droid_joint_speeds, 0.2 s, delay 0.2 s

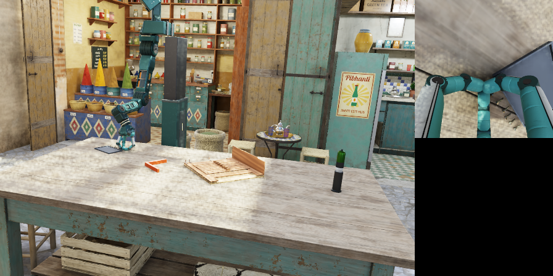R joints -83 11 76 36 -87 73, 68 385 0, 8 15 -99, 99 8 9, 0, tips 0 -9 136, 5 3 134, -9 5 136. Torso joints 739. Base. Camera -913 2293 605, 23 -95 -23, -97 -25 5

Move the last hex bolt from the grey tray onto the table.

[0.00, 0.00, 0.00, 0.00, 0.00, 0.00, 0.98, 0.000, -0.006, 0.001, 0.006, 0.005, 0.001, -0.005, 0.005, 0.002, 0.000, 0.000, 0.000, 0.00]
